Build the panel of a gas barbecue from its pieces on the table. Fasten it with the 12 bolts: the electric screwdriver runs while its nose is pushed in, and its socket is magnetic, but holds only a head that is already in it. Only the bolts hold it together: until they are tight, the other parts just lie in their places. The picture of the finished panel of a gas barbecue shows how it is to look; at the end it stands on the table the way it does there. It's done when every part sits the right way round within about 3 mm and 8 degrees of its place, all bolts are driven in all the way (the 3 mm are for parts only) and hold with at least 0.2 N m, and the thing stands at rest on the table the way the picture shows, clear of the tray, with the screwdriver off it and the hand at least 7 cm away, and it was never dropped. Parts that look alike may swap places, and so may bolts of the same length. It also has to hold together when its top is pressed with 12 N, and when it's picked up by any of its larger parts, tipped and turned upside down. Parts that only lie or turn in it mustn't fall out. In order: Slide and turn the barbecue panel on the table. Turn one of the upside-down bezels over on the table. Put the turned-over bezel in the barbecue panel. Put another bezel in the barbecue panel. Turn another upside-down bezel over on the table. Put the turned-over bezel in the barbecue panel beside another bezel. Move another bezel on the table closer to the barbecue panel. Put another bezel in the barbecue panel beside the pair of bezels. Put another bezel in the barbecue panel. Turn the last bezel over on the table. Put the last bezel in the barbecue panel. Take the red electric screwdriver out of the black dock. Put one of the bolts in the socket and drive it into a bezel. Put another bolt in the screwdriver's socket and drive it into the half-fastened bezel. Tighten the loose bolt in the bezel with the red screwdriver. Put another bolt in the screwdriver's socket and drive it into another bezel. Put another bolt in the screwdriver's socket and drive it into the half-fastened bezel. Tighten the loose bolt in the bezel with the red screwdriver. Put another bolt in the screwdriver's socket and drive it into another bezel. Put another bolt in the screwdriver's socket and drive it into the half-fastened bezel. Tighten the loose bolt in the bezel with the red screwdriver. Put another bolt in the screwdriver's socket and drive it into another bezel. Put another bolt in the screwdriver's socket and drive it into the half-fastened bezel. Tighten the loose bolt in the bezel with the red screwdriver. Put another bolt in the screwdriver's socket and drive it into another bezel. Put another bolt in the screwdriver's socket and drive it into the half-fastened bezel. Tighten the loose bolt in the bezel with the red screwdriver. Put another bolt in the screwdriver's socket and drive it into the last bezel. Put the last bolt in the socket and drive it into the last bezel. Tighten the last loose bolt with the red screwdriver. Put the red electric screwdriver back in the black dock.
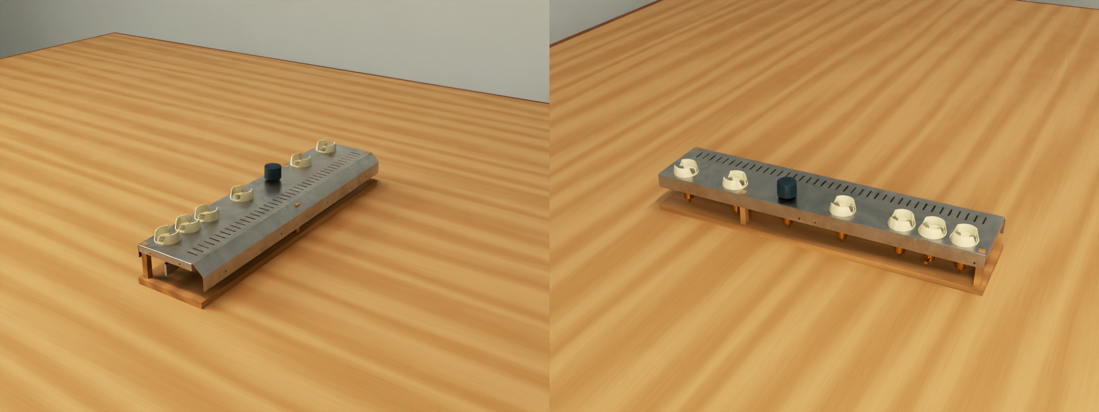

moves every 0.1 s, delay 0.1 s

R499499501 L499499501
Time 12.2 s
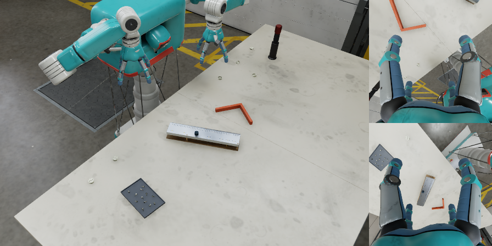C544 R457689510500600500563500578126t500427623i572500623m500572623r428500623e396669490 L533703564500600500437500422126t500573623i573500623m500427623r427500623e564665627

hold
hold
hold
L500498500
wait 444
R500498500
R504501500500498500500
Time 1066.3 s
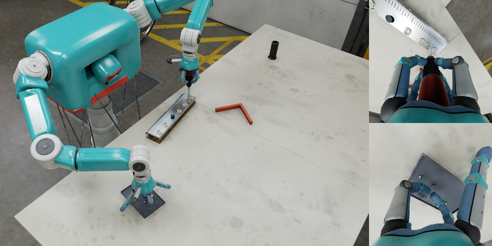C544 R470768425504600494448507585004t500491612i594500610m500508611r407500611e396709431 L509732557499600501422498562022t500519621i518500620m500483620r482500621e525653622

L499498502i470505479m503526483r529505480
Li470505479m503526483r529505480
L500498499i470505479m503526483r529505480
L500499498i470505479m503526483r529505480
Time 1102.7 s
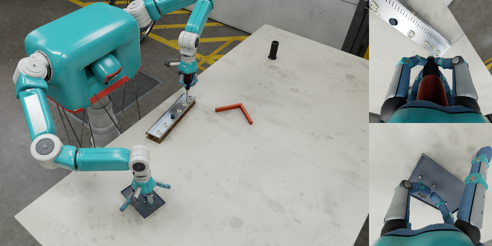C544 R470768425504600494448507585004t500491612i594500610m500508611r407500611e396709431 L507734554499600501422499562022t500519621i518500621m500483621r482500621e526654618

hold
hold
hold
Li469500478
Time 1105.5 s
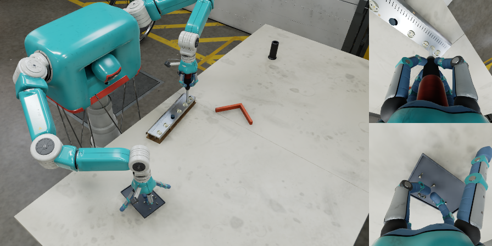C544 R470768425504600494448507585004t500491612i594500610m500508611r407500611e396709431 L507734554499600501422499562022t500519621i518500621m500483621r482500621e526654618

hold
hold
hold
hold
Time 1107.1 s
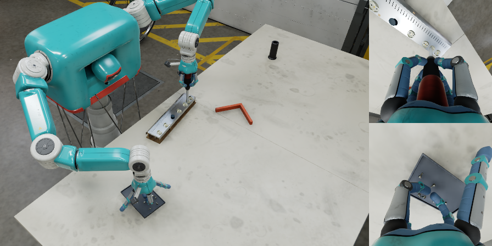C544 R470768425504600494448507585004t500491612i594500610m500508611r407500611e396709431 L507734554499600501422499562022t500519621i518500621m500483621r482500621e526654618

R499510503500499500500 L503498504497500503500
R500508502 L505498506495500505500
R500505501 L508499508493500508500
R499503500 L510501509492500510500
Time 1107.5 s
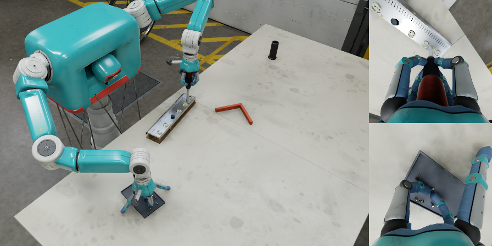C544 R470772426504600494447507584003t500491611i594500610m500508611r407500611e396711432 L508734555495600497422498563022t500519621i518500621m500483621r482500621e525655623

R497503499m500501501 L511502510491500510500
R496502497m500502502 L511502510491500510500
R494502496t500499501 L511503510491500510500
R493502496m500503503 L511504509492500510500
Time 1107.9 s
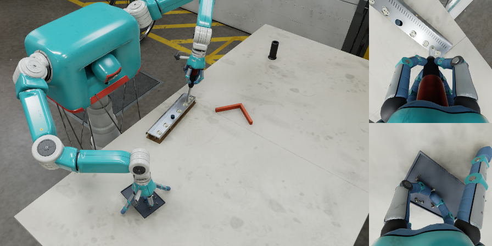C544 R469773426504600494447507584001t500492610i594500610m500507609r407500611e395711432 L513734559480597484423494563022t500519621i518500621m500483621r482500621e523659635

R493502497501500501500t500498501 L508504507494500508500
R494503497502500502500 L505502505496500505500
R494503496504501503500t500498502m500504504 L502501503498500502500
R494504496505501503500 L501500501
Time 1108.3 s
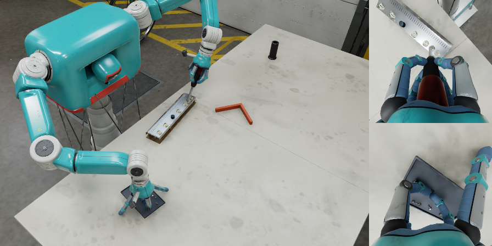C544 R468773425503600496447505584001t500492610i594500610m500507609r407500611e394711431 L516736562469592475424492564022t500519621i518500621m500483621r482500621e521661642

R495508498503500502500m500505505 L500499500500500500500
R495512499t500503502i502500498m500498503 L500497500
Rm500497502 L500493501
Rt500503502 L502489501
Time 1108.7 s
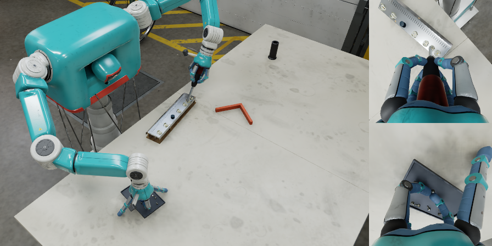C544 R467773424501600500447501585000t500493609i594500610m500507609r407500611e395711432 L516736562468591474424492564022t500519621i518500621m500483621r482500621e520662642

R494512498t500499500i502500498m500499499r497500498 L503484500
Rt500503498i499500500m500494496r499500500 L504480498500500501500
Rt500506495i497500502m500489492r503500502 L503477493499500502500e498492498
R494511498i495500504r506500505 L503477485497500503500
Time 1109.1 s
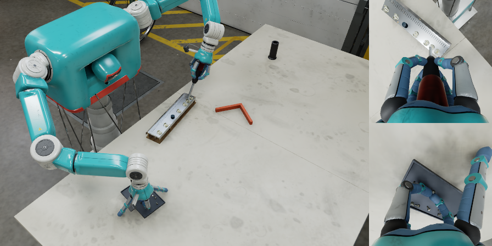C544 R467773424501600500447501584000t500494608i594500611m500506608r405500610e394711431 L517730563468591474424491564022t500519621i518500621m500483621r482500621e519660644

R493511497t500506497i494500505r506500505 L503479476496500505500
Ri493500505r506500504 L503482468495500507500
R493511497 L502485462493500507500
Ri493500505r507500505 L502487460493500508500
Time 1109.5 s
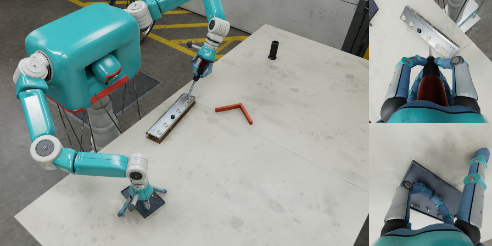C544 R466773424501600500447501585000t500494608i592500612m500506608r408500613e394711431 L519722553461587469424490565022t500519621i518500621m500483621r482500621e522659638

R493511497i495500504r505500504 L501488459493500508500
R493510497i495500504 L501490459492499508500
R493508497 L501493458492499508500e510509471
R493506497i493500505r507500505 L501495458493500508500
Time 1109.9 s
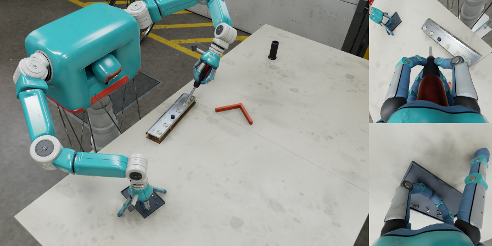C544 R466773423501600500447501585000t500494608i592500613m500506608r408500613e394711431 L519718536451577459426488566022t500519621i518500621m500483621r482500621e527662626

R494504497 L500498462493500508500
R495502498 L500500469494500506500
R496499498 L500499478496500504500
R496496498t500506495i495500503m500489491 L500499487498499502500
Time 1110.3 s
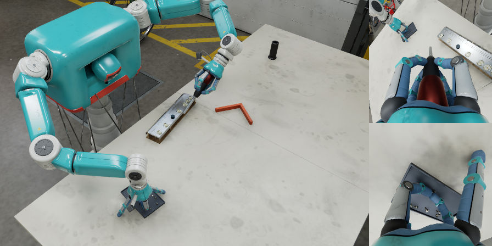C544 R465773423500600500447500585000t500494609i588500615m500506609r409500613e394710431 L520717519443567452427486567022t500519621i518500621m500483621r482500621e530668613

R497492499i495500503 L500498495499499501500
R498488500i496500503r505500503 L499497500499500500500
R500486501i496500503r504500502
R500488501i497500501r503500502
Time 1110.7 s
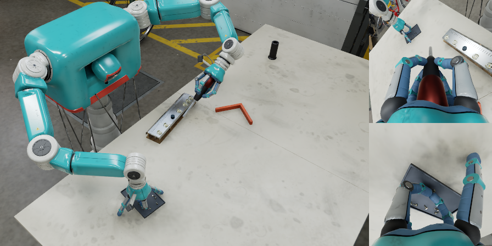C544 R465770422500600500447500585000t500494609i583500618m500506609r415500617e393709430 L520717515441564451427485567022t500519621i518500621m500483621r482500621e531670610

R499493501i501500499r504500502
Ri503500498r504500502
R499498500r502500501
Rr502500501
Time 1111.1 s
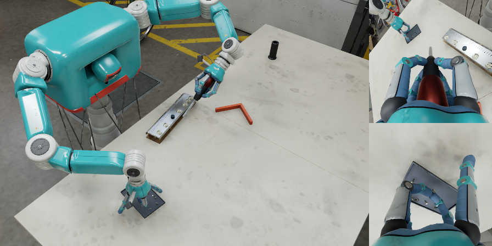C544 R465767423500600500447500585000t500494609i580500621m500506609r420500620e392708430 L520717515442564451427486567022t500519621i518500621m500483621r482500621e531670610

Rr502500501
hold
Rr502500501 Lt500480488
hold
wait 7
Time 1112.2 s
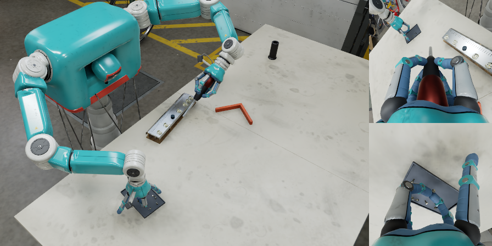C544 R465767422500600500447500585000t500494609i583500619m500506609r423500622e392708430 L520717516442564451427486567022t500519621i518500621m500483621r482500621e531670611

hold
hold
Li469501476
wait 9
Lr531501479
Lr531501479
Lr531501479
Lr531501479
Lr531501479
Lr531501479
Lr531501479
Lr531501479
Lr531501479
Lr531501479
Lr531501479
Lr531501479
Lr531501479
Lr531501479
Lr531501479
Lr531501479
Lr531501479
Lr531501479
Lr531501479
Lm500529481r531501479
Lr531501479
Lr531501479
Li469501476m500529480r531501479
Li469501476r531501479
Li469501476r531501479
Li469501476r531501479
Li469501476r531501479
Li469501476r531501479
Li469501476r531501479
Li469501476r531501479
Li469501476r531501479
Li469501476r531501479
Li469501476r531501479
Li469501476r531501479
Li469501476r531501479
Li469501476r531501479
Li469501476r531501479
Li469501476r531501479
Li469501476r531501479
Li469501476r531501479
Li469501476r531501479
Li469501476r531501479
Li469501476r531501479
R501497503500497500500 L500498501i469501476r531501479
R502496506500493499500 Li469501476r531501479
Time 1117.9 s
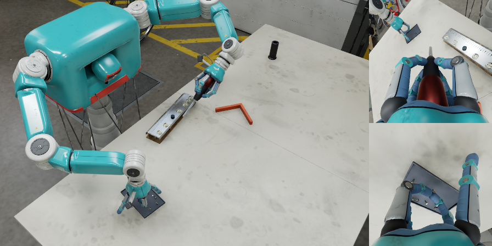C544 R465767422500600500446500584000t500494609i583500619m500506609r423500622e392708430 L520717516442564451427486567022t500519621i518500621m500483621r482500621e531670611

R504493513501485497500 Li469501476r531501479
R505490519502477495500 L500497501i469501476r531501479
R507488524502471493500 Li469501476r531501479
R508488529501467492500 L500497502i469501476r531501479
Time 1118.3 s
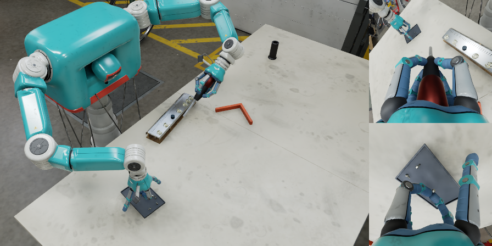C544 R467764429505600503426502567000t500494609i583500619m500506609r423500622e392707429 L520717516442564451427486567022t500519621i518500621m500483621r482500621e531670611

R508488531500465492500 Li469501476r531501479
R507489531499464491500 Li469501476r531501479
R507489530499464490500 Li469501476r531501479
R507490530498464490500 Li469501476r531501479
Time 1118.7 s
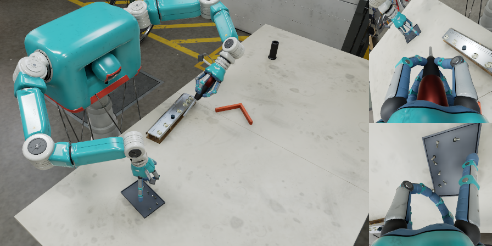C544 R471760442516598508403514519000t500494609i583500619m500506609r423500622e391706429 L520717516442564451427486567022t500519621i518500621m500483621r482500621e531670611

R507490529496465489500 L500498501i469501476r531501479
R507490528496465489500e501504500 L500498502i469501476r531501479
R507491527495465489500 Li469501476r531501479e499497500
R508492527494466488500 Li469501476r531501479
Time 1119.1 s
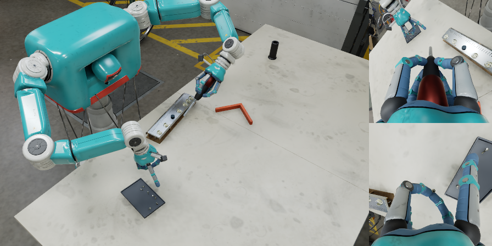C544 R474756455525596514410529466000t500494609i583500619m500506609r423500622e391707429 L520717516442564451427486567022t500519621i518500621m500483621r482500621e531670611

R508494527493466487500 L500496501i469501476r531501479
R508496527492466486500 Li469501476r531501479
R508497527491467486500m500489490 Li469501476r531501479
R509497527490467486500 Li469501476r531501479
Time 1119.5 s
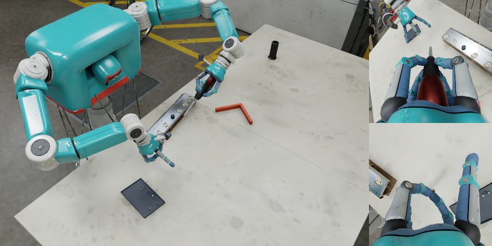C544 R479754466536591519446537424000t500494609i583500619m500506609r423500622e392708429 L521717516442564451427486567022t500519621i518500621m500483621r482500621e530669611

R510497527489467486500 L499497501i469501476r531501479
R510497526489468485500 Li469501476r531501479
R509497526488469485500 Li469501476r531501479
R509497525487470484500 Li469501476r531501479
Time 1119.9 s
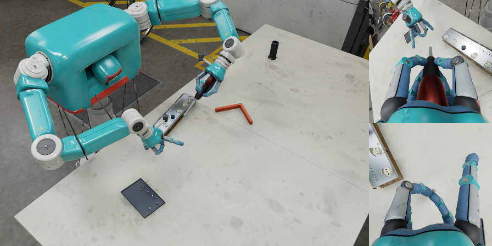C544 R483753478545586524497528404000t500494609i583500619m500506609r423500622e395709431 L521717517442564451427486567022t500519621i518500621m500483621r482500621e530669611

R509498523487472485500 L500498502i469501476r531501479
R509500520488475487500 Li469501476m499529480r531501479
R507500515491482489500 L499500501i469501476m499529480r531501479
R505500510494488493500 L498502499499500500500i469501476m499529480r531501479
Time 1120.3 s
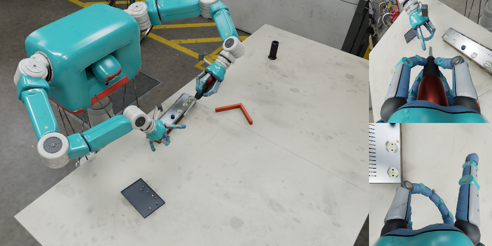C544 R488753488552581528539507408000t500494609i583500619m500506609r423500622e399709432 L521717517442564451427486567022t500519621i518500621m500483621r482500621e530669611

R502499505496494496500 L493507494i469501476m499529480r531501479
L487513489i469501476m499529480r531501479
R499499500500500500500 L483517486500499500500i469501476m499529480r531501479
L482518486i469501476m499529480r531501479
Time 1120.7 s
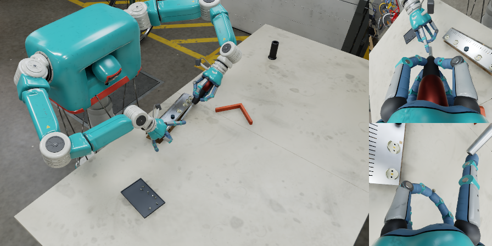C544 R489753489554579529547500412000t500494609i583500619m500506609r423500622e400710433 L517722513442564450427486567022t500519621i518500621m500483621r482500621e531671609

L485514490i469501476m499529480r531501479
L491509494i469501476m499529480r531501479
L496503497i469501476m499529480r531501479
Li469501477m499529480r531501479
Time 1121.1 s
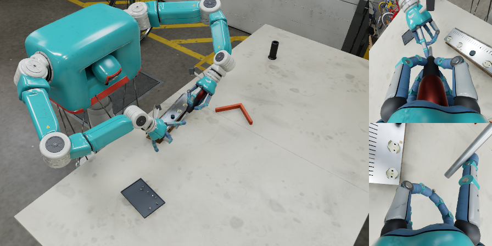C544 R489753489554579529547501412000t500494609i583500619m500506609r423500622e400710433 L512728509442564450427486567022t500519621i518500621m500483621r482500621e531675605

Li469501477m499529480r531501479
Li469501476m499529480r531501479
L499498501i469501476m499529480r531501479
Rt500506496 Li469501477m499529480r531501479
Li469501477m499529480r531501479
Li469501477m499529480r531501479
Li469501477m499529480r531501479
Li469501477m499529480r531501479
Li469501477m499529480r531501479
Li469501477m499529480r531501479
Li469501477m499529480r531501479
Li469501477m499529480r531501479
Li469501477m499529480r531501479
Li469501477m499529480r531501479
Li469501477m499529480r531501479
Li469501477m499529480r531501479
Li469501477m499529480r531501479
Li469501477m499529480r531501479
Li469501477m499529480r531501479
Li469501477m499529480r531501479
Li469501477m499529480r531501479
Li469501477m499529480r531501479
Li469501477m499529480r531501479
Li469501477m499529480r531501479
Li469501477m499529480r531501479
Li469501477m499529480r531501479
Li469501477m499529480r531501479
Li469501476m499529480r531501479
Li469501476m499529480r531501479
Li469501477m499529480r531501479
Li469501477m499529480r531501479
Li469501476m499529480r531501479
Li469501476m499529480r531501479
Li469501477m499529480r531501479
Li469501477m499529480r531501479
Li469501477m499529480r531501479
Li468501476m499529480r531501479
Li468501476m499529480r531501479
Li469501476m499529479r531501478
Li469501476m499529479r531501478
Rm500488490 Li469501477m499529480r531501479
Li469501476m499529480r531501479
Lt500480489i469501476m499529480r531501479
Li469501477m499529480r531501479
Li469501476m499529479r531501478
Li469501476m499529479r531501478
Li469501476m499529479r531501478
Li469501476m499529479r531501478
Li469501476m499529479r531501479
Li469501476m499529480r531502479
Li469501476m499529479r531502478
Lt500480488i469501476m499529479r531502478
Li469501476m499529479r531502478
Li469501476m499529479r531502479
Li469501476m499529479r531502479
Li469501476m499529479r531502478
Li469501476m499529479r531502478
Li469502477m499529480r531502479
Li469502476m499529479r531502479
Li469502476m499529479r531502479
Li469502476m499529479r531502478
Li469502476m499529479r531502478
Li469502476m499529479r531502479
Li469502476m499529479r531502479
Li469502476m499529479r531502479
L498499499i469502476m499529479r531502478
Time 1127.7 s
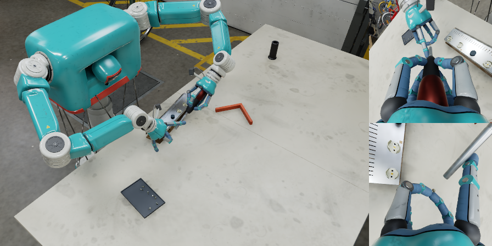C544 R489753489554579529547501412000t500494610i583500619m500505610r423500622e400710433 L512728509442564449427486567022t500519621i518500621m500483621r482500621e531675605

L495501497i469502476m499529479r531502478
L492503495i469502476m499529479r531502479
L491505494i469502476m499529479r531502479
L492505495i469502476m499529479r531502479
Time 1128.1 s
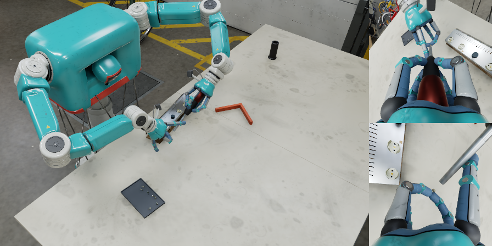C544 R489753489554579529547501412000t500494610i583500619m500505610r423500622e400710433 L510730507442564449427486567022t500519621i518500621m500483621r482500621e531676603

L494503496i469502476m499529479r531502478
R499498501 L496501498i469502476m499529479r531502478e500499495
Li469502476m499529479r531502479
Li469502476m499529479r531502479
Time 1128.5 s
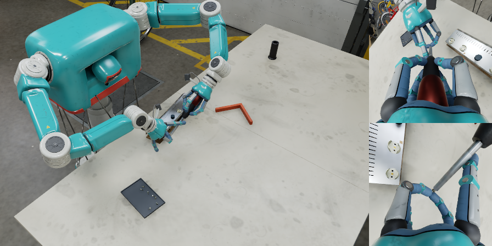C544 R489753489554579529547501412000t500494610i583500619m500505610r423500622e400710433 L508732505442564450427486567022t500519621i518500621m500483621r482500621e531676601

Li469502476m499529479r531502479
R499498500 Li469502476m499529479r531502479
Li469502476m499529479r531502479
Li469502476m499529479r531502479
Rm500488489 Li469502476m499529479r531502479
Li469502476m499529479r531502479
Li469502476m499529479r531502479
Li469502476m499529479r531502479
Li469502476m499529479r531502479
Li469502476m499529479r531502479
Li469502476m499529479r531502479
Li469502476m499529479r531502479
Li469502476m499529479r531502479
Li469502476m499529479r531502479
Li469502476m499529479r531502479
L498498500i469502476m499529479r531502479
L497499500i469502476m499529479r531502479
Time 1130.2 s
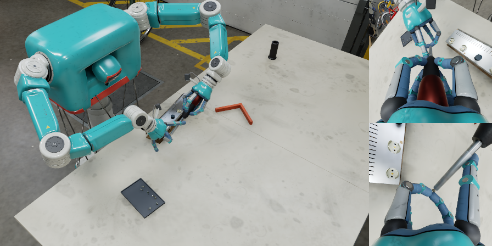C544 R489753489554579529547501412000t500494610i583500619m500505610r423500622e400710433 L508732505442564449427486567022t500519621i518500621m500483621r482500621e531676601

L496501499i469502476m499529479r531502479
L496502498i469502476m499529479r531502479
L496501498i469502477m499529480r531502479
L496501498i469502477m499529480r531502479
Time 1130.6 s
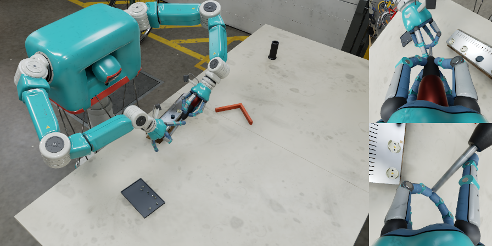C544 R489754489554579529547501411000t500494610i583500619m500506610r423500622e400710433 L507733504442564449427486567022t500519621i518500621m500483621r482500621e531677600

L498500498i469502477m499529480r531502479
L499499498503496504500i469502477m499529480r531502479
L499499499514484513500i469502477m498529480r531502479
L499499500524473521500i469502477m498529480r531502479
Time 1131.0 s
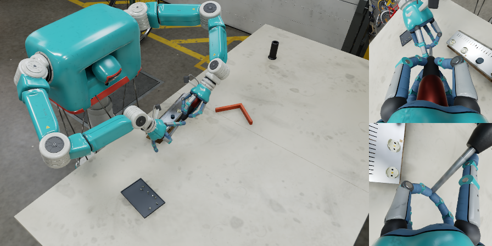C544 R489754489554579529546500411000t500494610i583500619m500506610r423500622e400710433 L506733504442564450424479562022t500519621i518500621m500483621r482500621e531677600

L498498500528468525500i469502477m498529480r531502479e498484494
L499498500529466526500i469502477m498529480r531502479
L499499500529466526500i469502477m498529480r531502479
L499501500526471523500i469502477m498529480r531502479
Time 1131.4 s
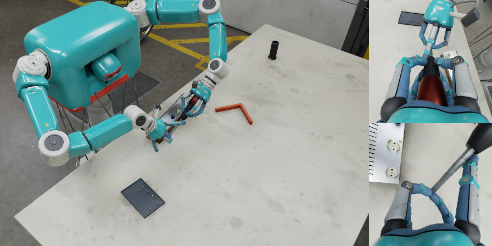C544 R489753489554579529546500411000t500495610i583500619m500505609r423500622e400708433 L506733504442563449424435505022t500519621i518500621m500483621r482500621e530671597

Rt500505496 L500498500514483512500i469502477m498529480r531502479e497490496
L499497500504494503500i469502477m498529480r531502479
L499498500i469502477m498529480r531502479
Li469502477m498529480r531502479
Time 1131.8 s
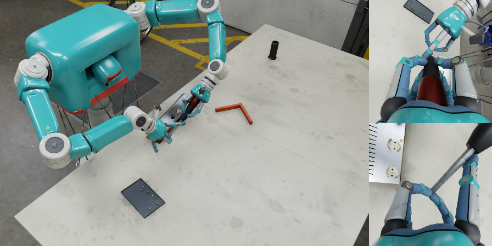C544 R489754489554579529546501411000t500495610i583500619m500505609r423500622e400710433 L506734504442564449438425477022t500519621i518500621m500483621r482500621e529668596

Li469502477m498529480r531502479
Li469502477m498529480r531502479
L499499500499500499500i469502477m498529480r531502479
L499498500491508493500i469502477m498529480r531502479
L499498500484517486500i469502477m498529480r531502479
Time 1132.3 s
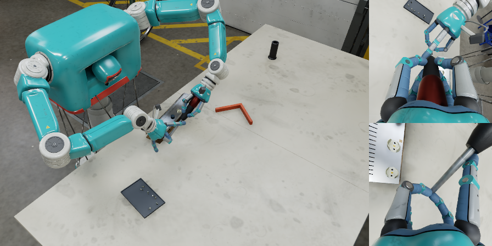C544 R489754489554579529546500411000t500495610i583500619m500505609r423500622e400710433 L506733504442563449436426480022t500519621i518500621m500483621r482500621e529667596

L499498499487514488500i469502477m498529480r531502479
L499498499i469502477m498529480r531502479
Li469502477m498529480r531502479
Li469502477m498529480r531502479
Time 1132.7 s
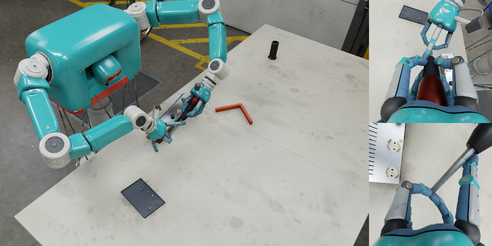C544 R489754489554579529546500411000t500495610i583500619m500505609r423500622e400710433 L506733504442563449426433501022t500519621i518500621m500483621r482500621e530670597

Li469502477m498529480r531502479
Li469502477m498529480r531502479
Li469502477m498529480r531502479
R500498502t500503498i501500499m500494495 Li469502477m498529480r531502479
Rt500500499i501500500m500499500 Li469502477m498529480r531502479
Rt500498500m500501500 Li469502477m498529480r531502479
Rt500497500i501500499m500503500 Li469502477m498529480r531502479
Rt500496500m500504500 Li469502477m498529480r531502479
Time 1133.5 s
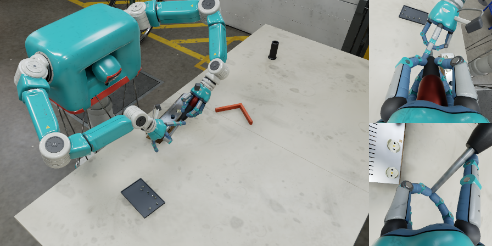C544 R489754489554579529546500411000t500494610i583500619m500506610r423500622e400710433 L506733504442563449426433501022t500519621i518500621m500483621r482500621e530670597

Ri499500501 Li469502477m498529480r531502479
Ri498500501 Li469502477m498529480r531502479
Ri498500501 Li469502477m498529480r531502479
Ri501500499m500500499 L500498501i469502477m498529480r531502479
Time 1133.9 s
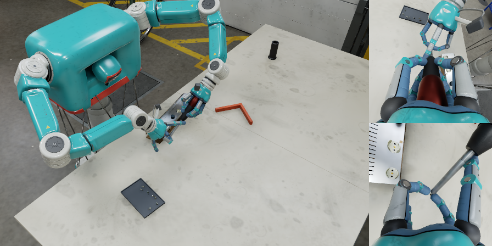C544 R489753489554579529547501411007t500490610i582500620m500510610r423500622e400710433 L506733504442563449426433501022t500519621i518500621m500483621r482500621e530670597

Ri504500498 L501497502i469502477m498529480r531502479
Ri505500497 L503494504i469502477m498529480r531502479
Ri500500501 L507490507i469502477m498529480r531502479
Rt500499501i503500498m500500501r494500497 L509487509i469502477m498529480r531502479
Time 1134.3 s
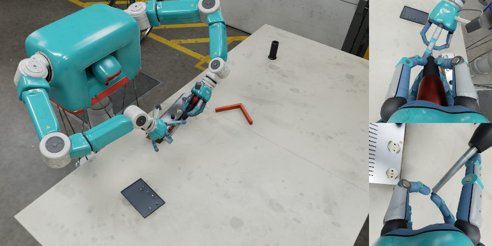C544 R489753489554579529547501412006t500490610i585500617m500510609r423500622e400710433 L508732505442563449426433501022t500519621i518500621m500483621r482500621e530670598

Ri506500496m500501502r489500493 L511485510i469502477m498529480r531502479
Ri505500496 L508487508i469502477m498529480r531502479
Ri505500496r493500495 L503493504i469502477m498529480r531502479
Li469502477m498529480r531502479
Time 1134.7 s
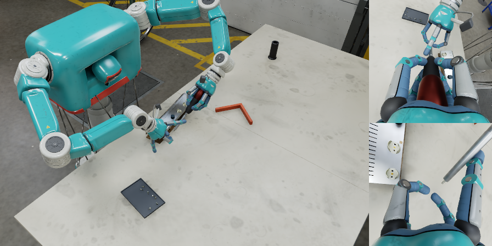C544 R489753489554579529547501412008t500489610i588500615m500511611r414500616e400710433 L512728508442563449426433501022t500519621i518500621m500483621r482500621e530668602

Rr498500499 Li469502477m498529480r531502479
Ri503500498 Li469502477m498529480r531502479
Li469502477m498529480r531502479
Li469502477m498529480r531502479
Ri504500497r497500497 Li469502477m498529480r531502479
